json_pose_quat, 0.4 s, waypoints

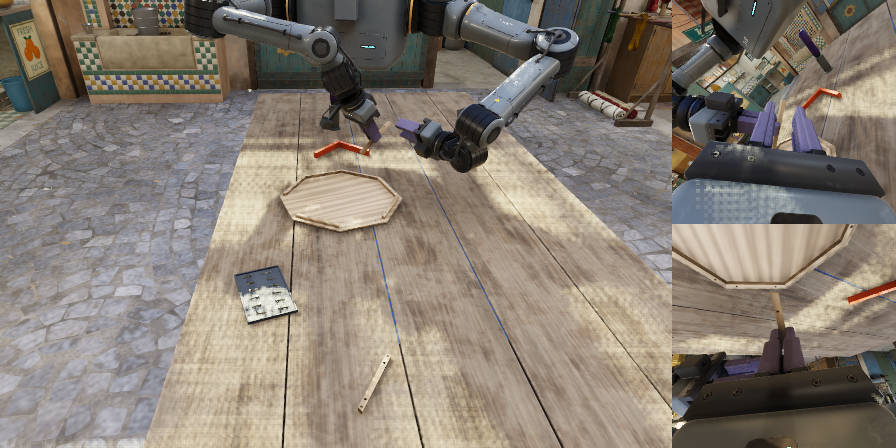R 285 120 159, -43 37 -82, -66 -75 1, 8. L 280 198 184, -64 -77 0, -44 36 -82, 27. Base. Camera 1405 273 595, -82 -19 -54, -23 97 1
{"right": {"position": [0.285, 0.120, 0.159], "rotation": [0.103, -0.893, 0.337, 0.281], "gripper": 0.008}, "left": {"position": [0.280, 0.198, 0.184], "rotation": [0.430, -0.028, -0.705, 0.563], "gripper": 0.027}, "base": [0.000, 0.000, 0.000]}

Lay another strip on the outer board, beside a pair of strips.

{"right": {"position": [0.282, 0.038, 0.143], "rotation": [0.084, -0.809, 0.533, 0.231], "gripper": 0.000}}
